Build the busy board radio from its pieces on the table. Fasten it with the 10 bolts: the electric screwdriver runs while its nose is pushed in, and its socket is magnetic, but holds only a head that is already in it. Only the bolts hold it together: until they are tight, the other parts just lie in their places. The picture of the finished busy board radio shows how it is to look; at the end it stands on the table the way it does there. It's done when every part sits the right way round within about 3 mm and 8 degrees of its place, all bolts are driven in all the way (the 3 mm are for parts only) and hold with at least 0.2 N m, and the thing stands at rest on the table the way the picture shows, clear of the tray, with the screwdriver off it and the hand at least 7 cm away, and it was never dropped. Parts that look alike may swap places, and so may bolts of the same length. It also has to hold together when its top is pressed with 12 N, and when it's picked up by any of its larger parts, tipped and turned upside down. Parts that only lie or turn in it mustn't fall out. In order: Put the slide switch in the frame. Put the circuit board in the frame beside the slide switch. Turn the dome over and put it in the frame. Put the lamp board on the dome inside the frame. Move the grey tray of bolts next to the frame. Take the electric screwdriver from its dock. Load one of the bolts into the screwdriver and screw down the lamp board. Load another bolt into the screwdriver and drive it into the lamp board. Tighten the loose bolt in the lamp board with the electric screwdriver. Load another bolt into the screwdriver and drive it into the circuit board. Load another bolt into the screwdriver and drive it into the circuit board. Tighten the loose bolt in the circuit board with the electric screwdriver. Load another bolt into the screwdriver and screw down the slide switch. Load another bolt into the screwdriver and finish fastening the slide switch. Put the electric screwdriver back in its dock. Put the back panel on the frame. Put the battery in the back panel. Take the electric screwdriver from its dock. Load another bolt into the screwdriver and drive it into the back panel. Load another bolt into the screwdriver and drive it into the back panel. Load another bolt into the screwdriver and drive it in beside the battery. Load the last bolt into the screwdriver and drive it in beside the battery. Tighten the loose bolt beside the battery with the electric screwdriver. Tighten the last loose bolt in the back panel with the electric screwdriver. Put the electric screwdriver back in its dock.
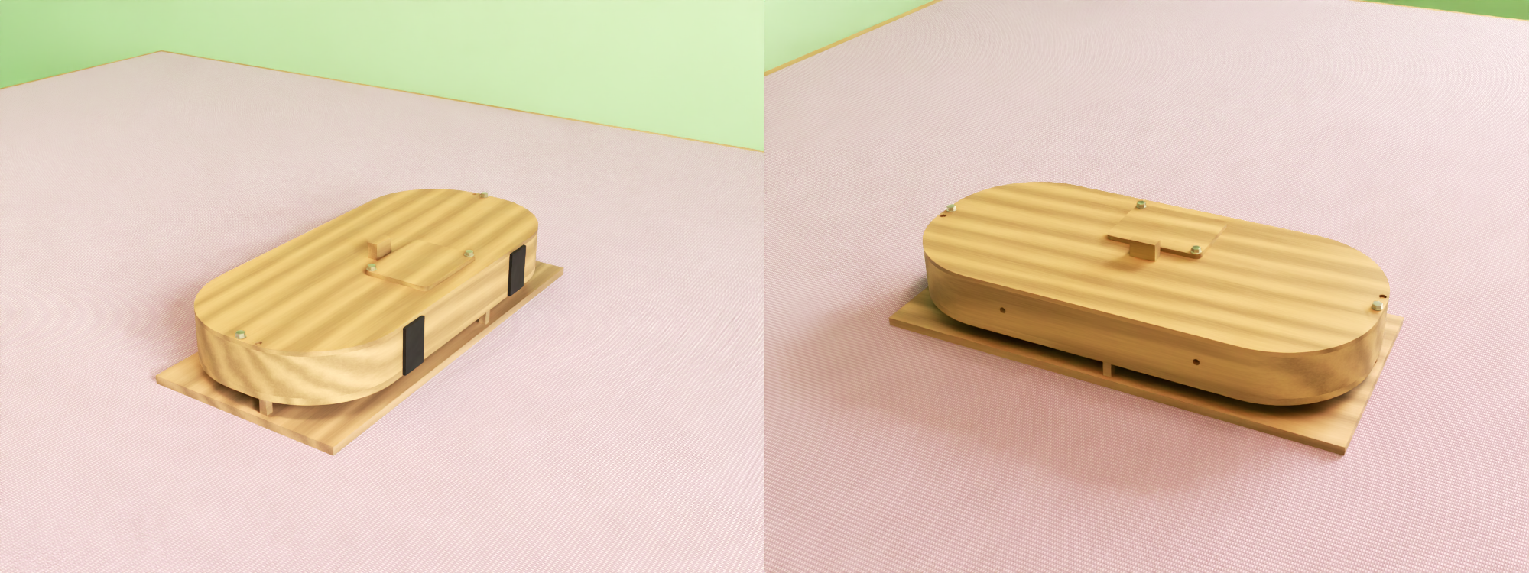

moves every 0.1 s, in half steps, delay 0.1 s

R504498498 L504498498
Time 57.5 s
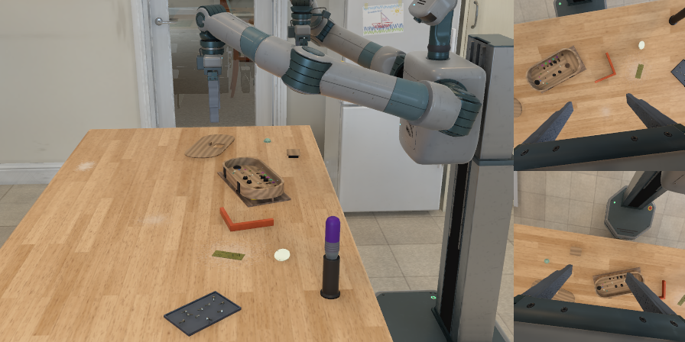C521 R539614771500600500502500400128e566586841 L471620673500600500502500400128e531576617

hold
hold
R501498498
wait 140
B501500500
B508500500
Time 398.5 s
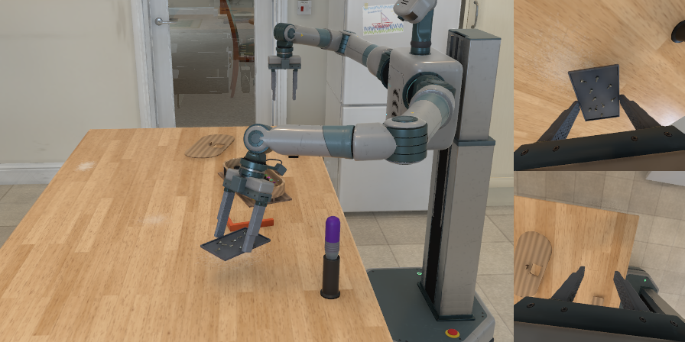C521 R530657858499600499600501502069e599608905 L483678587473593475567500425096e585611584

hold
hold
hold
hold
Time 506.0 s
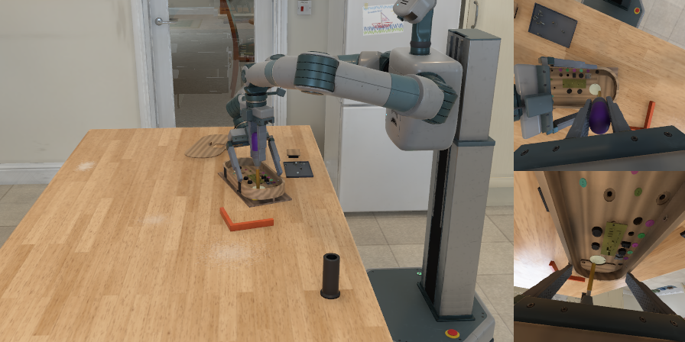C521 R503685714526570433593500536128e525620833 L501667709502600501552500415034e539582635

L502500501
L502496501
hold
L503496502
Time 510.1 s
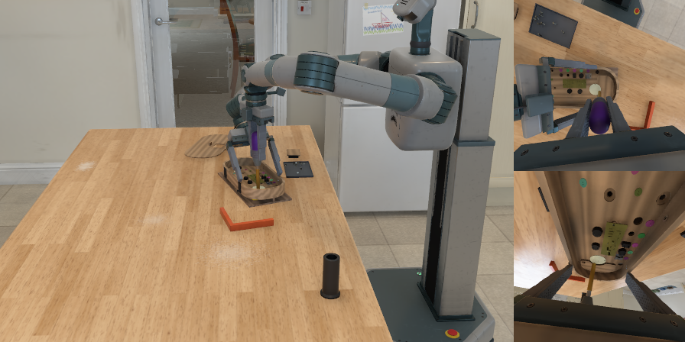C521 R503685714526570433593500536128e525620833 L501666709502600501552500415034e539582634

hold
hold
hold
hold
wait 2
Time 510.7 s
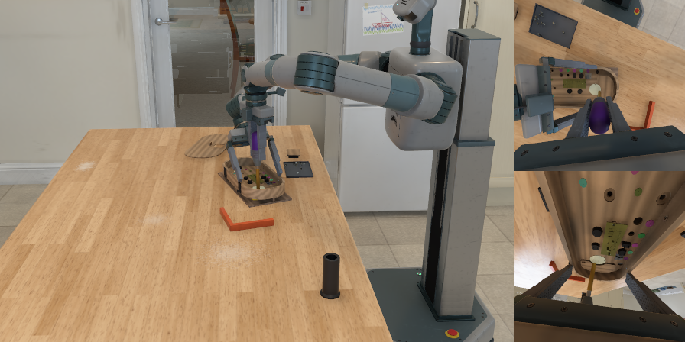C521 R503685714526570433593500536128e525620833 L501666709502600501552500415034e539582634

hold
hold
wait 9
L502492501
L502484501
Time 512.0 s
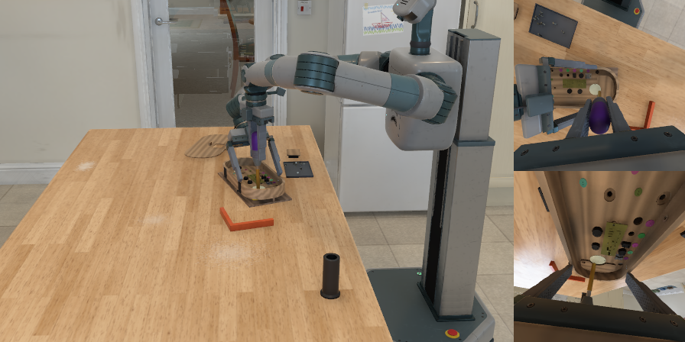C521 R503685714526570433593500536128e525620833 L501666709502600501552500415034e539582634

L502470501
R502496501 L503454502
R501490503 L503438502e509472505
R501480507 L503426502
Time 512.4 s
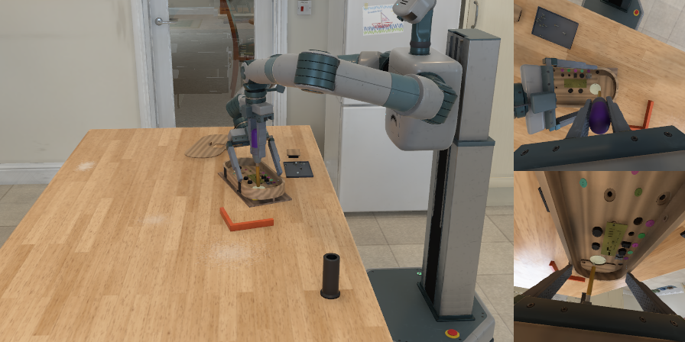C521 R503685714526570433593500536128e525620834 L501663709503600502552500415034e540580634

R500466512 L503416502
R498452520500500500482 L504416500
R495440529501498503500 L504428500
R492436542501494505471 L503446499e508476507
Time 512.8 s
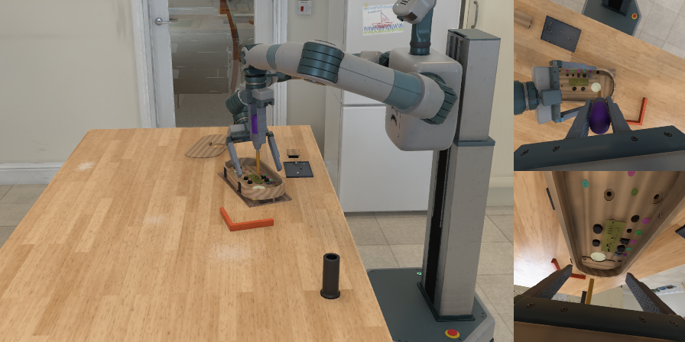C521 R503680716526570433593500536116e525618835 L502651709503600502552500415034e542574635

R496440551501484514500 L503468499
R507454560501472526489
R524476562503452543500
R540498562505434556489
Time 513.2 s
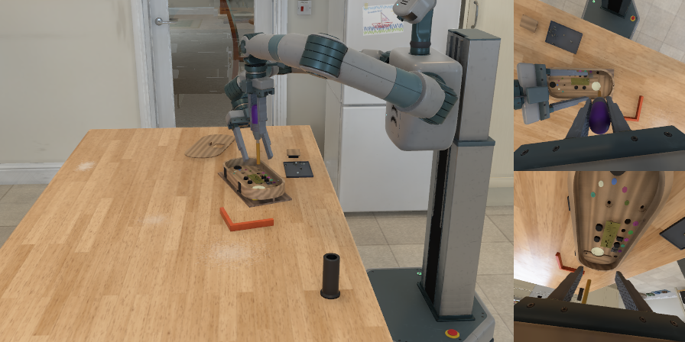C521 R502671723525572436590506543076e527612840 L502644709503600502552500415034e543571635

R550514561506418566500
R558524560509408569489
R562530561509402569500
R565532560511398566489
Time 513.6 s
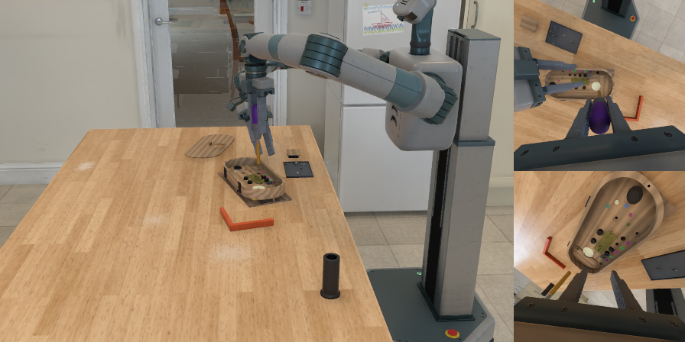C521 R509672733523582448558531575054e529608846 L502644709503600502552500415034e543571635

R565532560514394561500
R565532560517392556489e501478498
R564530562518388549500
R566530563521386544489
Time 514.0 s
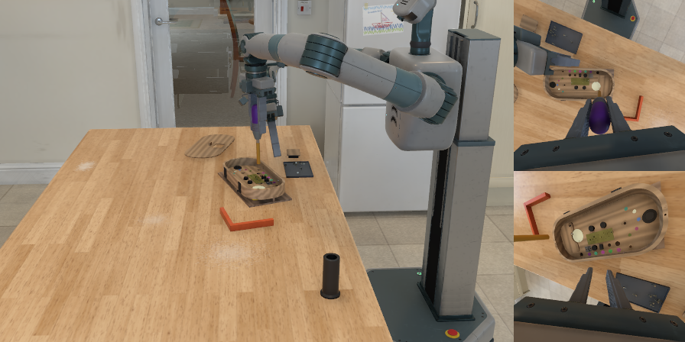C521 R520677743516593466494535593032e531606848 L502644709503600501552500415034e543571635

R565528564522386538500
R563528563525388533489e493480480
R559528559525394526500
R550532549524404518500
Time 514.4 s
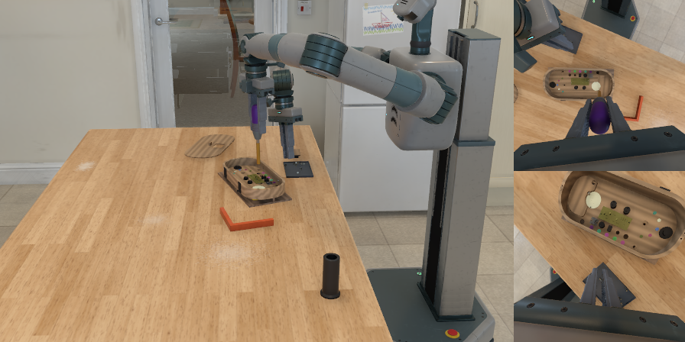C521 R530683754508599486432516572010e530602847 L502644709503600501552500415034e543571635

R541538537520426514500
R531544527514448508500
R520546514509470505500
R512544507
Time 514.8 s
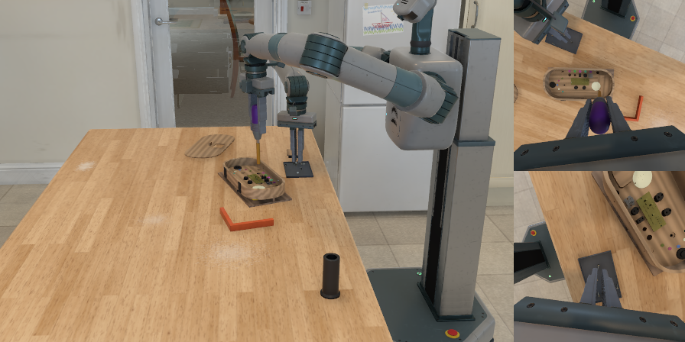C521 R537689760502600500406502534010e529602843 L502644709503600501552500415034e543571635

R506534501e494520490
R504524500
R502512501500500500500
hold
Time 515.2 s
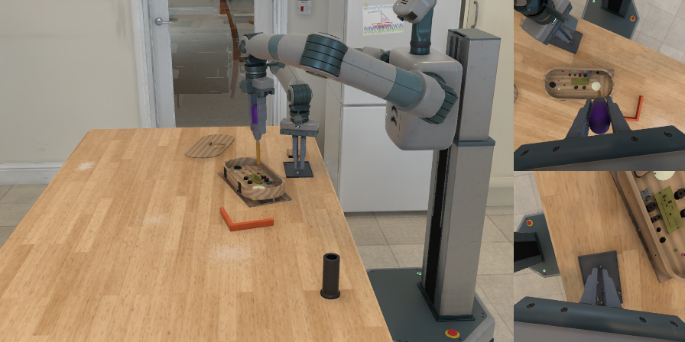C521 R538695761501600502404500528010e527606841 L502644709503600501552500415034e543571635

hold
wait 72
R502500501500498500500
R502502501
R502504501499496502500
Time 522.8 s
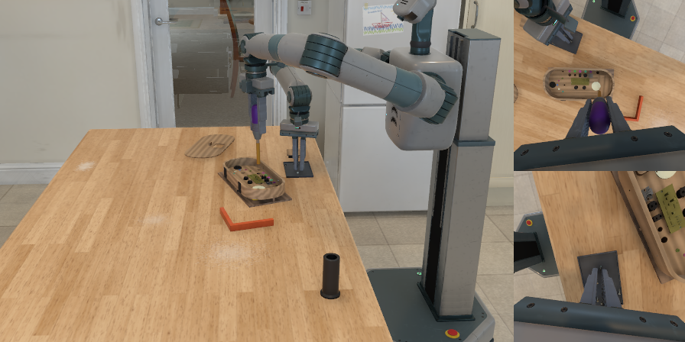C521 R538696761501600502404501528010e527606841 L502644709503600501552500415034e543571635

R502504501
R502506501
R503506499500500500500
R502506501
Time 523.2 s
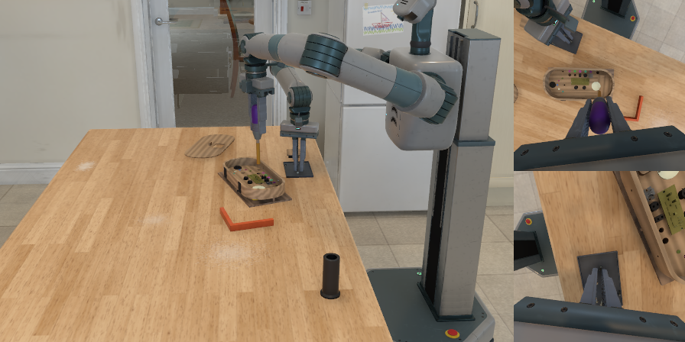C521 R538697761500600501403500526010e528607841 L502644709503600501552500415034e543571635

R502506501
R502504501
R502504501
R502504501
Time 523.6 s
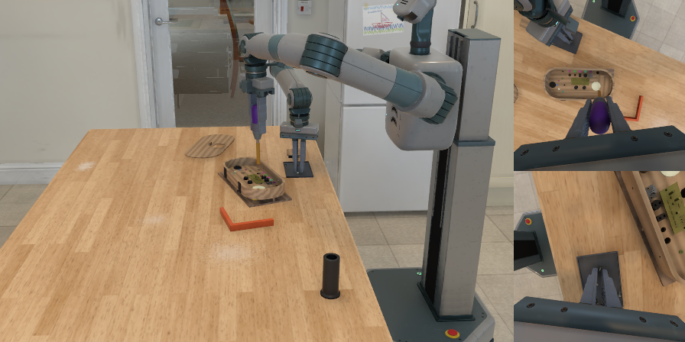C521 R538698761501600501404500526010e527608841 L502644709503600501552500415034e543571635

R500504500
R500504500
R502498501
hold
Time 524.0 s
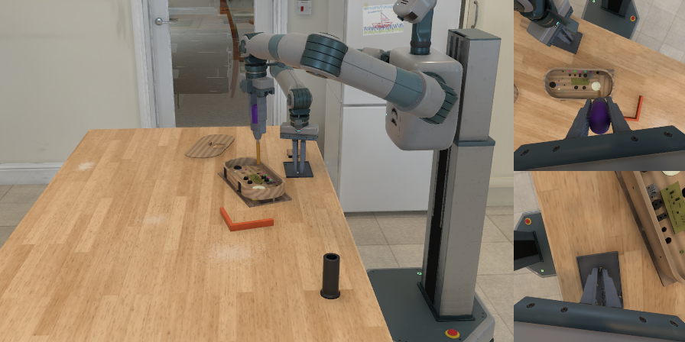C521 R538699761501600501403500526010e527608841 L502644709503600501552500415034e543571635

hold
hold
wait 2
R501498498500500500497
hold
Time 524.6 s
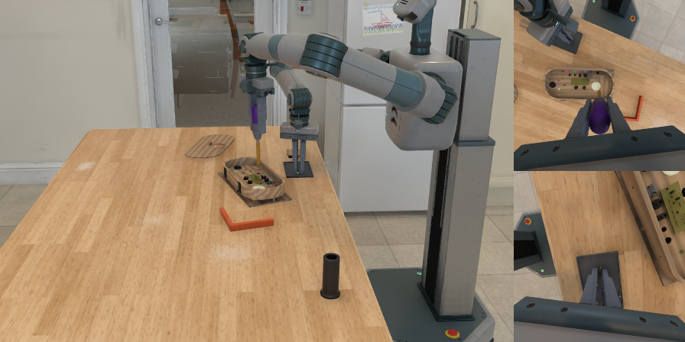C521 R538699762501600501404500526010e527608841 L502644709503600501552500415034e543571635

R501498498500500500497
R502498501
hold
hold
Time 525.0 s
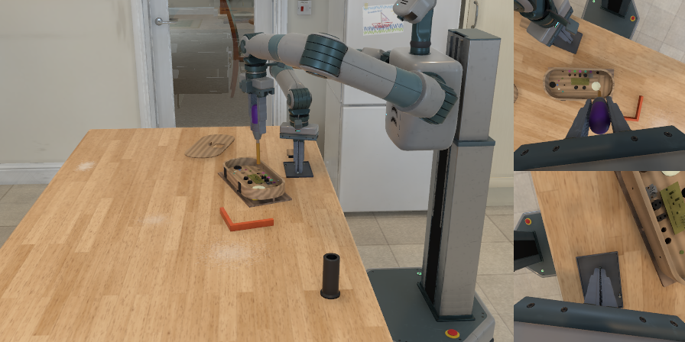C521 R538699761501600501404500526002e527608841 L502644709503600501552500415034e543571635

hold
R502500501500500500507
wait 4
R503498499
hold
hold
hold
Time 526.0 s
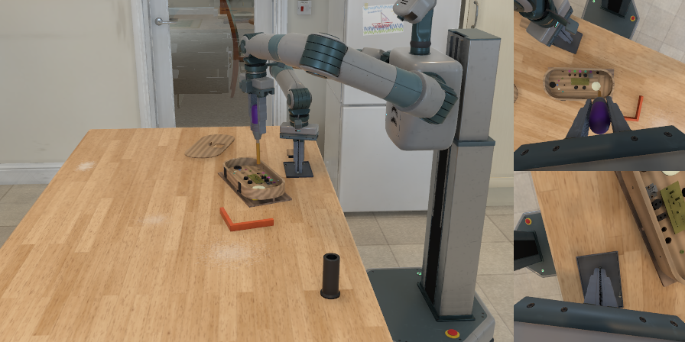C521 R538699761501600501404501526002e527608841 L502644709503600501552500415034e543571635

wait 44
R502494501500500500504 L507496504502500501504
R502486501 L514494512503498502500
R502474504497498501500 L528490528510498503500
R501460505491494500500 L546486545518496505500
R500452509477488496500 L564482562524494507500
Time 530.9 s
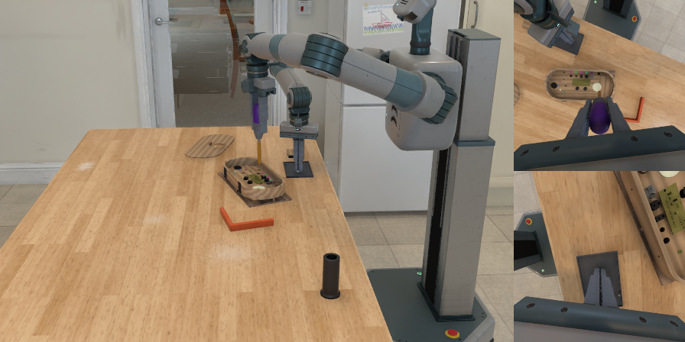C521 R538697761501600501403501526002e528607842 L503644711502600503553502415034e544570634

R497448514458476492500 L578480577530494508500
R495450520442468492500 L586480584531492506500e515496478
R494456527431460493500 L584480583531494506500
R493460528422458495500 L578478577529494505500
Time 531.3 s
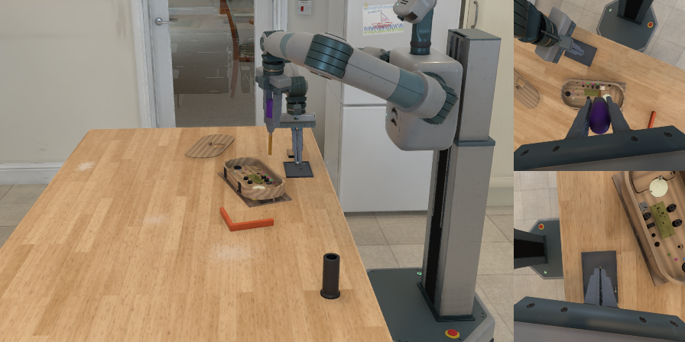C521 R538689763505598483401507514002e536607858 L514642722497598518555517418034e546570630

R489462528420460498500 L575478570529494505500
R486462529421464501500 L575480570530494503500e508494493
R487462527426468504500 L577482571529494505500
R490468526437474506500e586572558 L576486576529494505500
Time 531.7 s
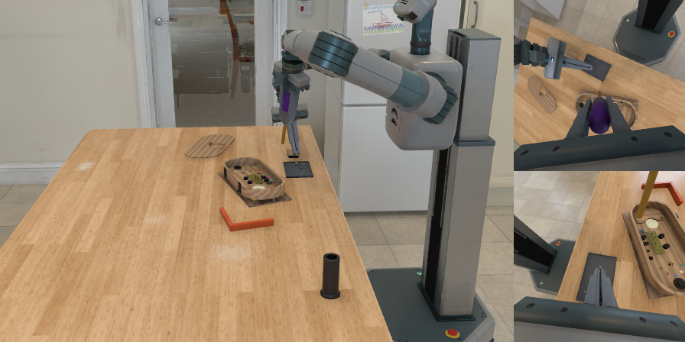C521 R536683768516582445401510487002e557618883 L527639734493594533557531424034e548569628

R493474521450480506500 L569492574526494503500
R498484512469488505500 L553506565521496503500
L532522553515498502500
L514536540
